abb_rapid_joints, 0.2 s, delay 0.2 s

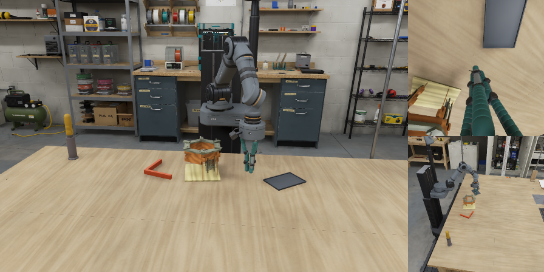R joints 1 -26 33 111 -11 42 -153, 535 149 57, 1 0 -100, 23 97 1, 9. Torso joints 679. Base. Camera 1677 68 595, -94 -9 -33, -10 100 0
MoveAbsJ [0.6,-25.8,32.6,111.2,-10.8,41.9,-152.6], vmax, fine, tool0;
g_MoveTo 8.8;
Set_torso [679.3];
Set_base [0.0,0.0,0.0];

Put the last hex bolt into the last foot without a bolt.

MoveAbsJ [2.3,-24.3,28.8,113.1,-7.3,41.5,-146.3], vmax, fine, tool0;
g_MoveTo 4.3;
Set_base [0.0,0.1,0.0];
